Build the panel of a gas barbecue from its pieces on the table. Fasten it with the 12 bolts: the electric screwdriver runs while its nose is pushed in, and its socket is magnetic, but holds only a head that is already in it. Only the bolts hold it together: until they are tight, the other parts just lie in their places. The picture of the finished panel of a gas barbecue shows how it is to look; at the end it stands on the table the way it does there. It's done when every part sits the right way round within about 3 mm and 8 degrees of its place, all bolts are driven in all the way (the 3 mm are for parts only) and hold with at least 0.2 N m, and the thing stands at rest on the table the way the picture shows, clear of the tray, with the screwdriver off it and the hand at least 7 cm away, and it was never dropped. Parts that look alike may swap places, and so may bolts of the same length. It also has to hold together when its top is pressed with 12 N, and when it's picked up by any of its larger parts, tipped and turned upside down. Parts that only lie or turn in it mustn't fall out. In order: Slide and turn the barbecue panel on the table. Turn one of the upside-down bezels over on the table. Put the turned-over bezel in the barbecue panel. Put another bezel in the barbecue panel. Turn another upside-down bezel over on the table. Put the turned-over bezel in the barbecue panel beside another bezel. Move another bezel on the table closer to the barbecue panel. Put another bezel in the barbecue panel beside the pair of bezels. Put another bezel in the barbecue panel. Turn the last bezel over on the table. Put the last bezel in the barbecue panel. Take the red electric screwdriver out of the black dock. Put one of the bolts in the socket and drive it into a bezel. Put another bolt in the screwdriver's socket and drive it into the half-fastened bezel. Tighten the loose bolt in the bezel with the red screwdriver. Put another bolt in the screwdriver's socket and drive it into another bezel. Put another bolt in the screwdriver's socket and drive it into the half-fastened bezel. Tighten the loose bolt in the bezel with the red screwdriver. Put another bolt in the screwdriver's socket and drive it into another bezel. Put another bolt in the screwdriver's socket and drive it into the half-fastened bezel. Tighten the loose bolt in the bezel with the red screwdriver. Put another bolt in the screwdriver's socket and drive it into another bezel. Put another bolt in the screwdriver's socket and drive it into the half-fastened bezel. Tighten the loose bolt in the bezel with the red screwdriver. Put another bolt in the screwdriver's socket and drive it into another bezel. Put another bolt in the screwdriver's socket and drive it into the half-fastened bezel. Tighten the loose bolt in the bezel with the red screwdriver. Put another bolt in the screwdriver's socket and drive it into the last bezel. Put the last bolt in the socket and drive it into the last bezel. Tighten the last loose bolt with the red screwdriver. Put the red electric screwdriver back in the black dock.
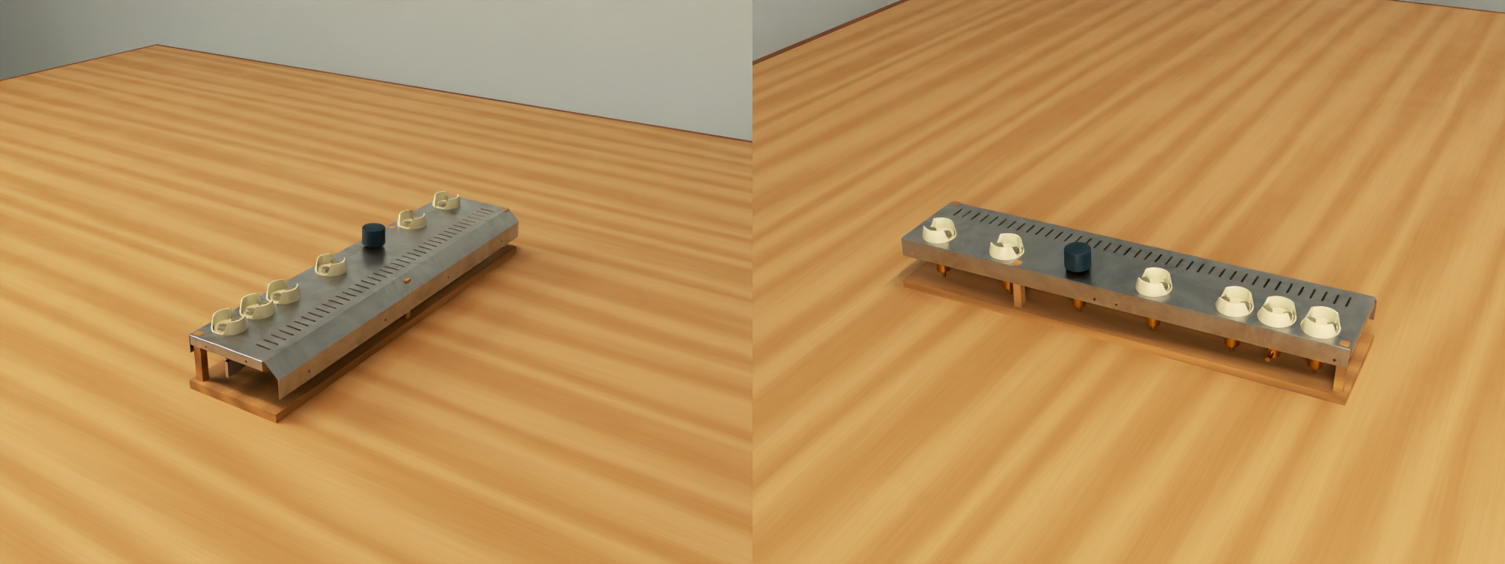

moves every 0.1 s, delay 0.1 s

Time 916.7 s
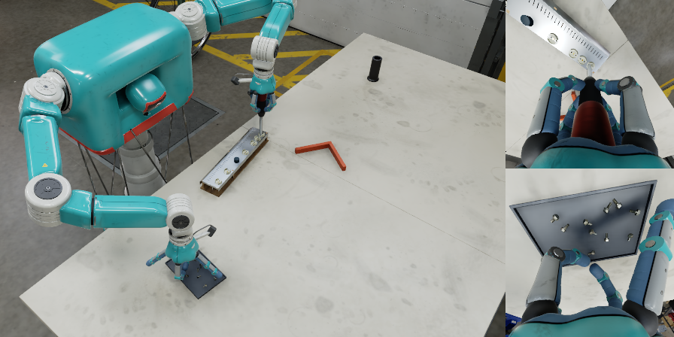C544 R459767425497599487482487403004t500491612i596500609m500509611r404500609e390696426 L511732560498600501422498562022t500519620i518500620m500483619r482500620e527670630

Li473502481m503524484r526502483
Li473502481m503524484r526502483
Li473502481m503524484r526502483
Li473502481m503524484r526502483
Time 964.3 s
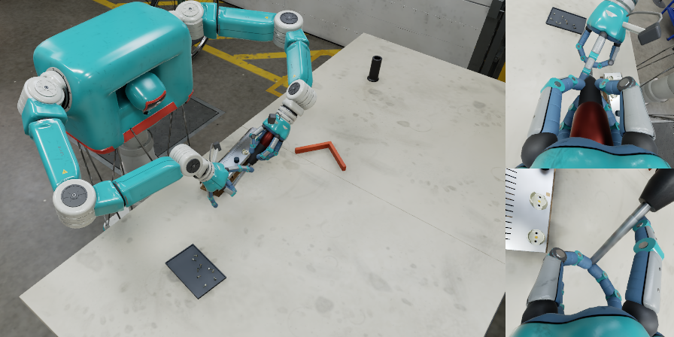C544 R489753489554579529547500412000t500494610i576500622m500505609r424500622e400708433 L507733504441563450426432501022t500519621i518500620m500483620r482500621e531685601

Li471504479m501528480r529504480
Li471504480m501528480r529504480
L499499500i471504480m501528480r529504480
Li471504479m501528480r529504480
Rt500505496m500492495 Li471504479m501528480r529504480
Rt500501499m500498499 Li471504479m501528480r529504480
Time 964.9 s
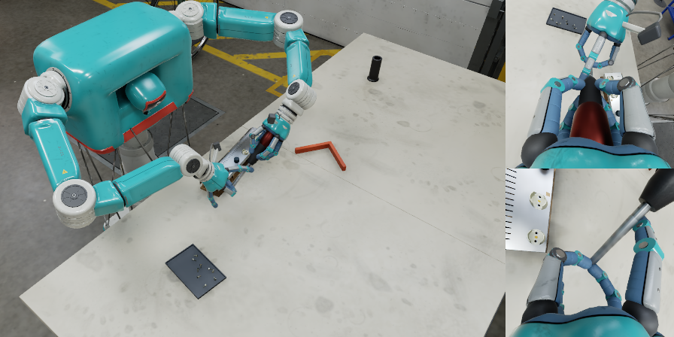C544 R489753489554579529547500411000t500494610i576500622m500505609r424500622e400708433 L507733504441563450426433501022t500519621i518500620m500483620r482500621e531685601

Rt500499500m500501500 Li471504480m501528480r529504480
Rt500497500m500502500 Li471504480m501528480r529504480
Rt500496500m500504500 Li471504479m501528480r529504480
Li471504479m501528480r529504480
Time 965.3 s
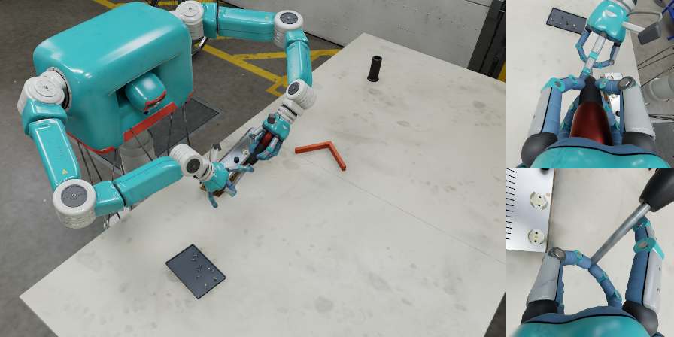C544 R489753489554579529547500411001t500493610i576500622m500507610r424500622e400708433 L507733504441563450426433501022t500519621i518500620m500483620r482500621e531685601

Rt500498500 Li471504480m501528480r529504480
Li471504480m501528480r529504480
Li471504480m501528480r529504480
L500497501i471504479m501528480r529504480
L502495503i471504479m501528480r529504480
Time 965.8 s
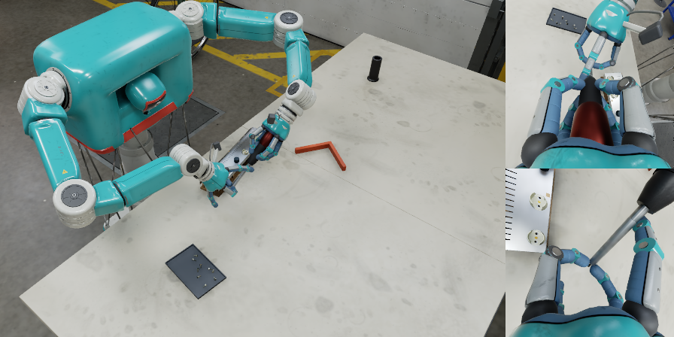C544 R489753489554579529546501411006t500490610i576500622m500510610r424500622e400708434 L507733504441563450426433501022t500519621i518500620m500483620r482500621e531685601

L506491506i471504480m501528480r529504480
L509488508i471504480m501528480r529504480
L511485510i471504480m501528480r529504480
L510485509i471504480m501528480r529504480
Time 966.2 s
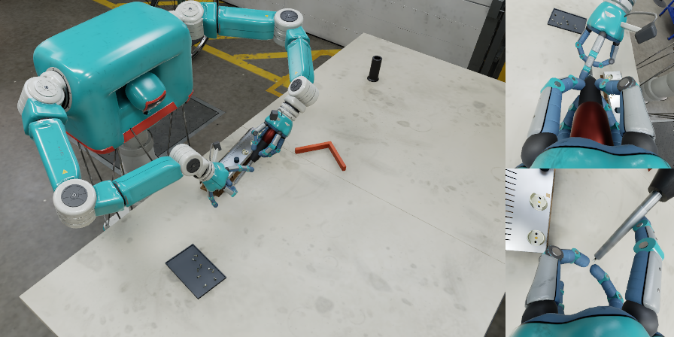C544 R489753489554579529547501411006t500490610i576500621m500510610r424500622e400708434 L509730506441563450426433501022t500519621i518500620m500483620r482500621e531684603

L506491506i471504480m501528480r529504480
L502496502i471504480m501528480r529504480
Li471504480m501528480r529504480
Li471504480m501528480r529504480
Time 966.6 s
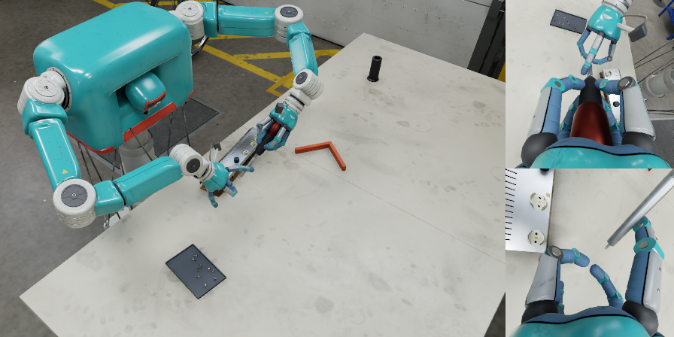C544 R489753489554579529547501411006t500490610i576500621m500510610r424500622e400708434 L512727508441563450426433501022t500519621i518500620m500483620r482500621e531682606

Li471504480m501528480r529504480
Li471504480m501528480r529504480
Li471504480m501528480r529504480
Li471504480m501528480r529504480
Li471504480m501528480r529504480
Li471504480m501528480r529504480
Li471504480m501528480r529504480
Li471504480m501528480r529504480
Li471504480m501528480r529504480
Li471504480m501528480r529504480
Ri499500500 Li471504480m501528480r529504480
Li471504480m501528480r529504480
Li471504480m501528480r529504480
Ri500500501 Li471504480m501528480r529504480
Ri499500501 Li471504480m501528480r529504480
Ri499500501 Li471504480m501528480r529504480
Li471504480m501528480r529504480
Li471504480m501528480r529504480
Li471504480m501528480r529504480
Li471504480m501528480r529504480
Li471504480m501528480r529504480
Li471504480m501528480r529504480
Ri500500499 Li471504480m501528480r529504480
Li471504480m501528480r529504480
Li471504480m501528480r529504480
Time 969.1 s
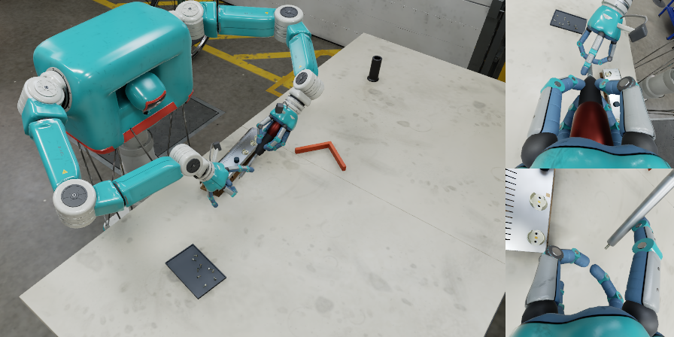C544 R489753489554579529546501411006t500490610i575500622m500510610r424500622e400708434 L512727508441564450426433501022t500519621i518500620m500483620r482500621e531682605

Li471504480m501528480r529504480
Ri499500501 Li471504480m501528480r529504480
Li471504480m501528480r529504480
Li471504480m501528480r529504480
Ri499500500 Li471504480m501528480r529504480
Ri500500501 Li471504480m501528480r529504480
Ri501500500 Li471504480m501528480r529504480
Li471504480m501528480r529504480
Li471504480m501528480r529504480
Li471504480m501528480r529504481
Li471504480m501528480r529504481
Li471504480m501528480r529504480
Li471504480m501528480r529504480
Ri500500499 Li471504480m501528480r529504481
Li471504480m501528480r529504481
Li471504480m501528480r529504481
Li471504480m501528480r529504480
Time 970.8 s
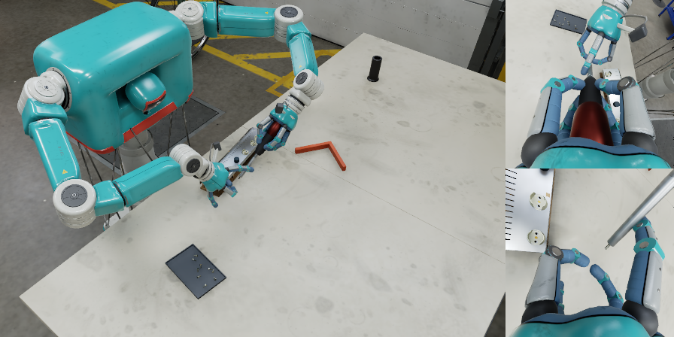C544 R489753489554579529546501411006t500490610i576500621m500510610r424500622e400708434 L512727508441563450426433501022t500519621i518500620m500483620r482500621e531682605

Ri499500501 Li471504480m501528480r529504480
Ri498500501 Li471504480m501528480r529504481
Li471504480m501528480r529504481
Ri499500501 Li471504480m501528480r529504481
Li471504480m501528480r529504481
Li471504480m501528480r529504481
Li471504480m501528480r529504481
Li471504480m501528480r529504481
Li471504480m501528480r529504481
Li471504480m501528480r529504481
Li471504480m501528480r529504481
Li471504480m501528480r529504481
Ri500500499 Li471504480m501528480r529504481
Li471504480m501528480r529504481
Li471504480m501528480r529504481
Li471504480m501528480r529504481
Li471504480m501528480r529504481
Ri500500501 Li471504480m501528480r529504481
Li471504480m501528480r529504481
Ri499500501 Li471504480m501528480r529504481
Li471504480m501528480r529504481
Li471504480m501528480r529504481
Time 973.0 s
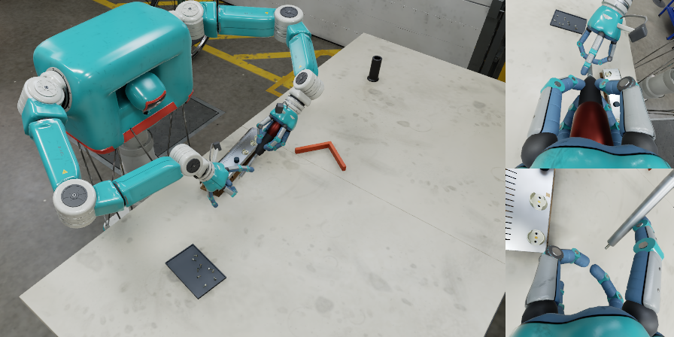C544 R489753489554579529546501411006t500490610i575500621m500510610r424500622e400708434 L512727508441563450426433501022t500519621i518500620m500483620r482500621e531682605

Li471504480m501528480r529504481
Li471504480m501528480r529504481
Li471504480m501528480r529504481
Li471504480m501528480r529504481
Li471504480m501528480r529504481
Li471504480m501528480r529504481
Li471504480m501528480r529504481
Li471504480m501528480r529504481
Li471504480m501528480r529504481
Li471504480m501528480r529504481
Li471504480m501528480r529504481
Ri500500499 Li471504480m501528480r529504481
Ri500500499 Li471504480m501528480r529504481
Ri501500500 Li471504480m501528480r529504481
Ri499500501 Li471504480m501528480r529504481
Ri499500501 Li471504480m501528480r529504481
Ri499500501 Li471504480m501528480r529504481
Li471504480m501528480r529504481
Li471504480m501528480r529504481
Li471504480m501528480r529504481
Ri500500499 Li471504480m501528480r529504481
Li471504480m501528480r529504481
Li471504480m501528480r529504481
Li471504480m501528480r529504481
Ri499500501 Li471504480m501528480r529504481
Li471504480m501528480r529504481
Li471504480m501528480r529504481
Li471504480m501528480r529504481
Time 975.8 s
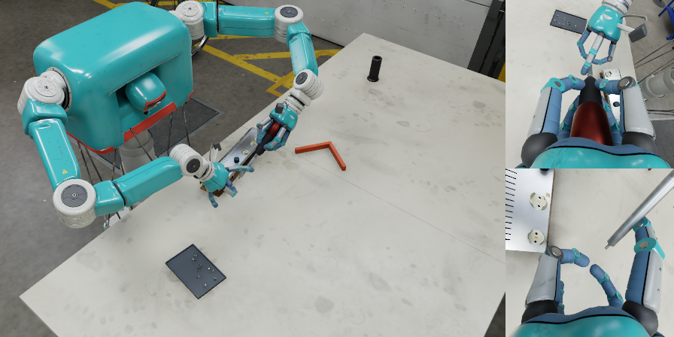C544 R489753489554579529546501411006t500490610i575500622m500510610r424500622e400708434 L512727508441564450426433501022t500519621i518500620m500483620r482500621e531682605

Li471504480m501528480r529504481
Li471504480m501528480r529504481
Li471504480m501528480r529504481
Li471504480m501528480r529504481
Li471504480m501528480r529504481
Li471504480m501528480r529504481
Li471504480m501528480r529504481
Ri500500501 Li471504480m501528480r529504481
Ri501500500 Li471504480m501528480r529504481
Ri499500500 Li471504480m501528480r529504481
Ri501500499 Li471504480m501528480r529504481
Ri501500499 Li471504480m501528480r529504481
Ri500500499 Li471504480m501528480r529504481
Ri499500500 Li471504480m501528480r529505481
Li471504480m501528480r529505481
Ri499500501 Li471504480m501528480r529505481
Li471504480m501528480r529505481
Li471504480m501528480r529505481
Li471504480m501528480r529505481
Li471504480m501528480r529505481
Li471504480m501528480r529505481
Li471504480m501528480r529505481
Li471504480m501528480r529505481
R497498499 L501496503i471504480m501528480r529505481
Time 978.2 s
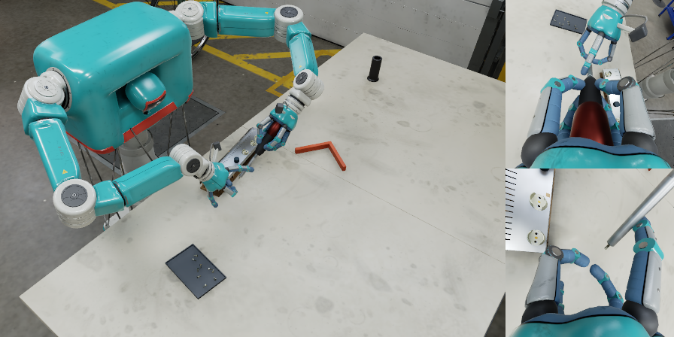C544 R489753489554579529546501411006t500490610i576500622m500510610r424500622e400708434 L512727508441563450426433501022t500519621i518500620m500483620r482500621e531682605

R494497496499499500500 L502494505i471504480m501528480r529505481
R491496490497498501500 L503490510500502496500i471504480m501528480r529505481
R488496482496497502500t500499501i516500491m500502501r483500490 L503486516500504493500i471504480m501528480r529505481e500483511
R486498473493494504500m500501501r484500490 L502484524501507488500i471504480m501528480r529505481
